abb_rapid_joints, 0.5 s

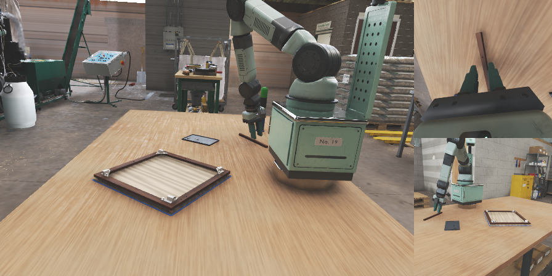R joints 45 54 -21 130 -14 -1 18, 87 -369 43, -26 -14 -96, 85 44 -29, 26. Camera 373 879 396, -4 -96 -29, -100 3 5
MoveAbsJ [45.4,53.9,-21.3,129.8,-13.6,-0.5,17.5], vmax, fine, tool0;
g_MoveTo 25.9;

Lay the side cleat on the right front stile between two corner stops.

MoveAbsJ [75.9,49.7,-0.2,128.0,-21.9,2.4,8.7], vmax, fine, tool0;
